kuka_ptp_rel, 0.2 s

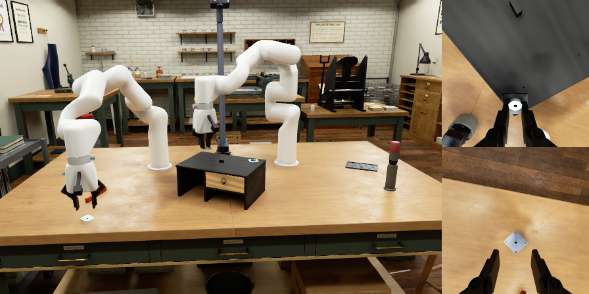R joints 127 -41 -139 98 -32 54 -10, 612 -521 69, 0 1 -100, 18 -98 0, 48. L joints 34 5 28 118 -3 58 90, 295 -92 192, 0 0 -100, 46 -89 0, 19. Camera 1756 -84 585, -96 4 -27, 5 100 -1

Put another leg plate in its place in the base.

L: PTP_REL {A1 0.01, A2 0.12, A3 0.00, A4 0.14, A5 -0.07, A6 -0.24, A7 0.05}
L: GRIP(0.1)
